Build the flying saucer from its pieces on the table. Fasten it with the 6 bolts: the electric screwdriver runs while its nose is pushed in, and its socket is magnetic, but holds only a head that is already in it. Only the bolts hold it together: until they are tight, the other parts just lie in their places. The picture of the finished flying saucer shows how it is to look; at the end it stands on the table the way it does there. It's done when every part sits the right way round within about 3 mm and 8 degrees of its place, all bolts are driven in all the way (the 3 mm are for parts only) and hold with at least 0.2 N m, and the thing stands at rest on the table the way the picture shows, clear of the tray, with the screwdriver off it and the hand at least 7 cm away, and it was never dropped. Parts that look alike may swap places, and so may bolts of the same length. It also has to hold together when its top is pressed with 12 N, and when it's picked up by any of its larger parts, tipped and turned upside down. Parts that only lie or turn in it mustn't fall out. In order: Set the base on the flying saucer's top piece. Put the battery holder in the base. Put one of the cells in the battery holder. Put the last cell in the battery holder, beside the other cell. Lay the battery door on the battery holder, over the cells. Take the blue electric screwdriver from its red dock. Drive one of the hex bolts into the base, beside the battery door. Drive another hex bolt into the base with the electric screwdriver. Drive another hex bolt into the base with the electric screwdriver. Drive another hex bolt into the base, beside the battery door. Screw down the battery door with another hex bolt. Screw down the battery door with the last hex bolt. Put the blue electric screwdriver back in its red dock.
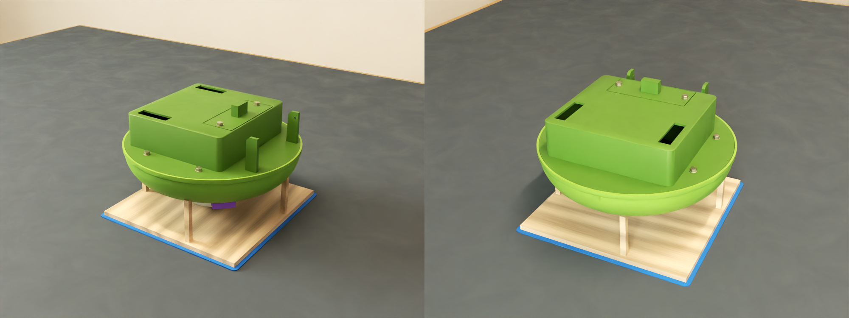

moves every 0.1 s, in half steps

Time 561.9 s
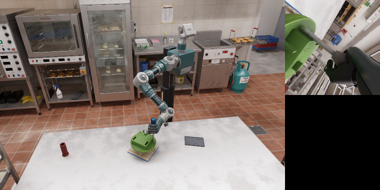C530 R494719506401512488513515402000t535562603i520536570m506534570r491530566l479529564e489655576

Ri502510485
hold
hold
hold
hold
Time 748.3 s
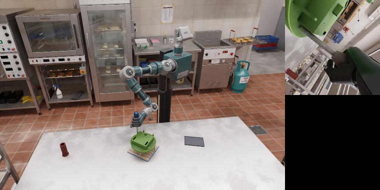C530 R465718525401513489513515402000t535563603i519536569m505534569r491531565l478530563e464642578

hold
R503506503
Rr499513489
hold
Rl501510484
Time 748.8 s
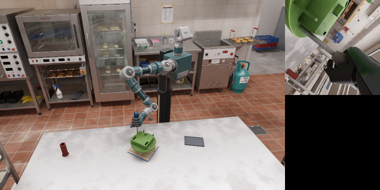C530 R465718525401513489513515402000t535563603i520536569m505534569r491531565l478530563e464642578

hold
hold
R503506500
hold
hold
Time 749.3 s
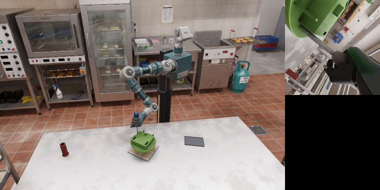C530 R465719525401513489513515402000t535563603i520536569m505534569r491531565l479530563e464642578

R503506503
Rr498513489
Rl500509484
hold
hold
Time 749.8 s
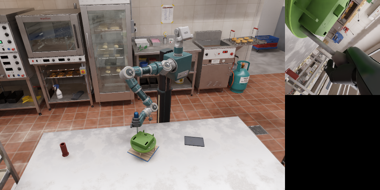C530 R465719525401513489513515402000t535563603i520536569m505534569r491531565l479530563e464642578

hold
hold
hold
R501506502
hold
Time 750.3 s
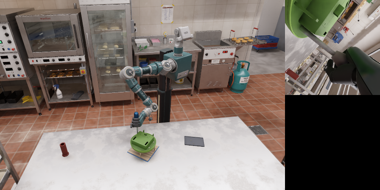C530 R465719525401513489513515402000t535563603i520536569m505534569r491531565l478530563e464642578

hold
R503506503
hold
hold
R501506502
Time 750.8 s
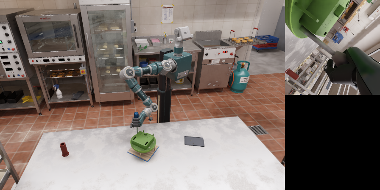C530 R465719525401513489513515402000t535563603i520536569m505534569r491531565l479529563e464643578

hold
hold
R503506503500500503500
Rl500510485
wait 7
Re517496473
Re517496473
hold
R504502502
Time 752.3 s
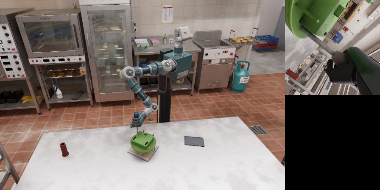C530 R465719525402513488513514402000t535563603i520536569m505534569r491531565l478530563e464643578

R504498502
R504494502
R504492502
R504490502m500512490
R503488503
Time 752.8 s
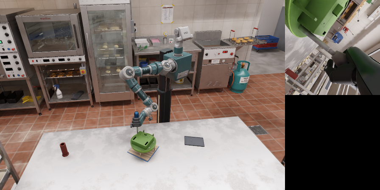C530 R465718525401512488513515402000t535563603i520536569m506534569r491531565l479530563e464642578

R503482503
R503480503
R501486502
hold
hold
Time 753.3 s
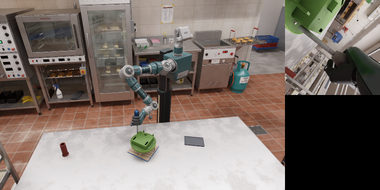C530 R465715525401511488513515402000t535563603i520536569m506534569r491531565l479530563e463641580

hold
Rr499513489
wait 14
Rm499512490
hold
hold
hold
hold
hold
hold
Rr498513490
hold
hold
Rm500512490
hold
hold
Rr498513489
hold
hold
R503496503
R501480502r499513489
R501462502
R511442501499496498500
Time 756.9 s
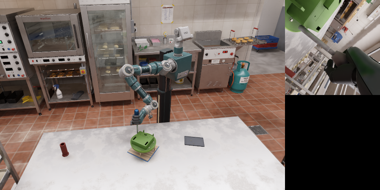C530 R465711525401511488513515402000t535563603i520536569m506534569r491531565l478530563e463639582

R527432501499490498500l500509484
R558448498500482500500
R589478494500474500500
R607500492500472500500
R609506493500474500500
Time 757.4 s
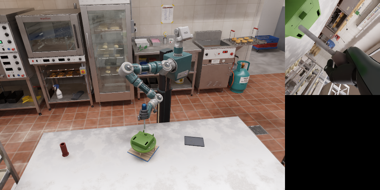C530 R482702523405511472530515406000t535563603i520536569m506534569r491531565l478529563e463638582

R608508496500476500500
R607508497499478498500
R608508499499478498500
R609508501502478499500
R608510502502480499500
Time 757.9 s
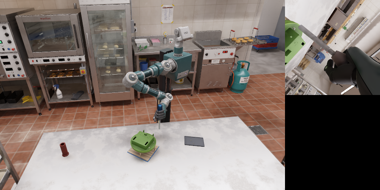C530 R510705521413511453548515414000t535563603i520536569m506534569r491531565l478529563e471652568

R608512499499480498500
R608516499499480498500
R608518499500478500500e563554453
R607522500500478500500
R605526502502478499500
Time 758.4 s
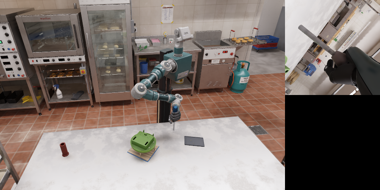C530 R536709520422510439562515423000t535563603i520536569m506534569r491531565l478529563e487668555

R602534504502478499500l501510484
R595536502500478497500
R591542500500478497500
R587550498502478499500
R574562499500480500500r498513489
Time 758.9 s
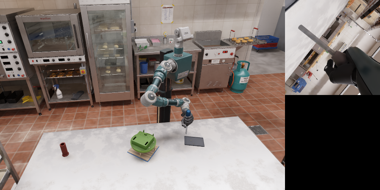C530 R562719519435511425575514436000t535563603i520536569m506534569r491531565l479530563e504681549

R557566497500480500500e537528498
R538558499502484499500
R527540501500488497500l500510485
R514522504
hold
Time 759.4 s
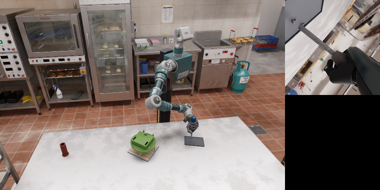C530 R575733518445510417583514447000t535563603i520536569m506534569r491531565l479530563e511687549

R500500503
hold
R500498503503500500500
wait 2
R500498503502500499500
hold
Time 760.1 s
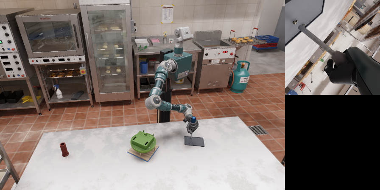C530 R575734518445511417584515447000t535563603i520536569m506534569r491531565l479530563e511687549

Rl499509485
hold
hold
hold
hold
Rl500510485
hold
hold
hold
hold
Rl501510485
hold
hold
Rr499513489
hold
hold
hold
hold
Rl500510485
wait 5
Rm499512491
Rl499509485
hold
R501500504
R501506504503500500500
R499512506
R501512504r498513489l500510485
